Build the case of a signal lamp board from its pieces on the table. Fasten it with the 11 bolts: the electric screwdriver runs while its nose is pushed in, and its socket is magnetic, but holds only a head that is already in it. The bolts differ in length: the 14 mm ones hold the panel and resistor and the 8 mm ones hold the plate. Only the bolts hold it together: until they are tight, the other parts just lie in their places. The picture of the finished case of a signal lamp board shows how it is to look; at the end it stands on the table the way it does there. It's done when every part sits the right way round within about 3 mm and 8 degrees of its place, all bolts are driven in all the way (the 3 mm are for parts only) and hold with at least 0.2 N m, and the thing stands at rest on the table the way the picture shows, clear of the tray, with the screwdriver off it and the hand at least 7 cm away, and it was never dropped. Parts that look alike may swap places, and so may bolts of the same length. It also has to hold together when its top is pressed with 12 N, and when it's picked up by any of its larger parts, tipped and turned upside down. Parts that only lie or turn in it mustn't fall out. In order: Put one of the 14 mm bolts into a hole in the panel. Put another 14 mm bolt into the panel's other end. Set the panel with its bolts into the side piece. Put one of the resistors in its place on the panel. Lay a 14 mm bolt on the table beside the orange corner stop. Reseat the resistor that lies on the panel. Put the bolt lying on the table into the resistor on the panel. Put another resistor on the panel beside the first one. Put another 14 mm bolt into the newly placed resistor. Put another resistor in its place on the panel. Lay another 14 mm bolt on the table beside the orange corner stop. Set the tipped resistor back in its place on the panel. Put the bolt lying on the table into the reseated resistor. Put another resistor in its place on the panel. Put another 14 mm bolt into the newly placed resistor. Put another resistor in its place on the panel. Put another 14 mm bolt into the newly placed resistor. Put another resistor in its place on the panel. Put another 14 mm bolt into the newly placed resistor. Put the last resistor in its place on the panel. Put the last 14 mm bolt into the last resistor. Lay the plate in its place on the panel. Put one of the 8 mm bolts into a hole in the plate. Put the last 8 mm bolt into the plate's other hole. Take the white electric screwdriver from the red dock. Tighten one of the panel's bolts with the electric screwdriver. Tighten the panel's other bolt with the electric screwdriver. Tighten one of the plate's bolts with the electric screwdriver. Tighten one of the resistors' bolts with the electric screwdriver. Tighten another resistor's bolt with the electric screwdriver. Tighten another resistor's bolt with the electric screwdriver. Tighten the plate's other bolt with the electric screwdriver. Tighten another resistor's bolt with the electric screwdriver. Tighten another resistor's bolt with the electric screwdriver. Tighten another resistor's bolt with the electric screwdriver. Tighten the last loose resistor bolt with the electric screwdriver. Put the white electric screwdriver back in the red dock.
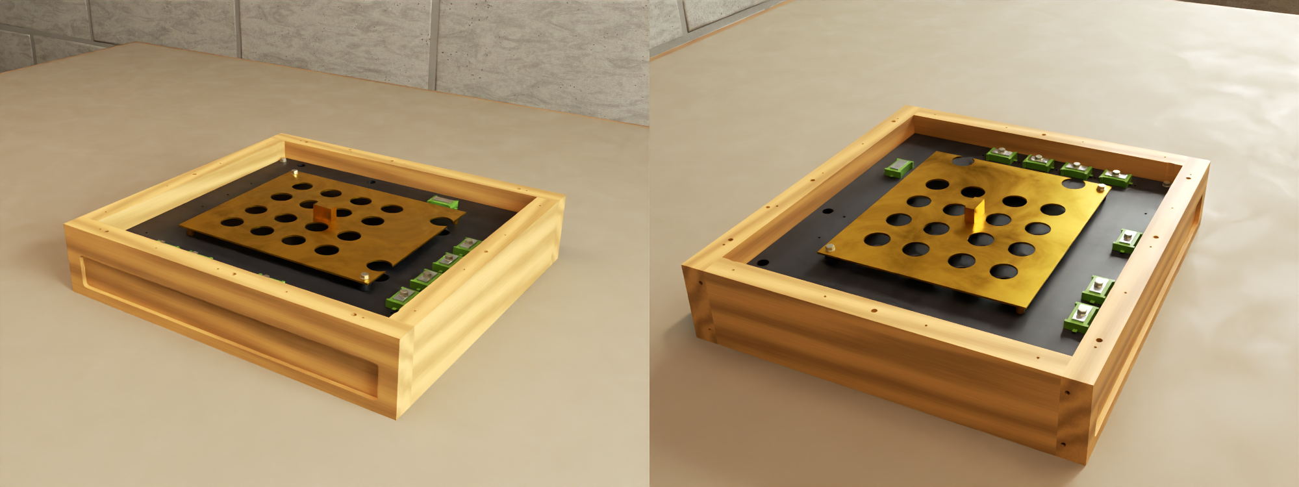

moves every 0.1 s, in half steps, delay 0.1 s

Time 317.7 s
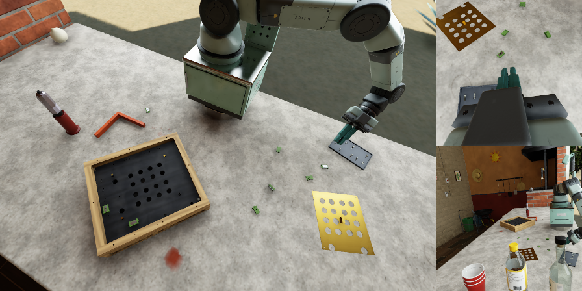C557 R620646350444566450424483563006e596553384

R411474451544482518500
R410480452544480515500e436442419
R407482452545478513500
R409486453543476511500
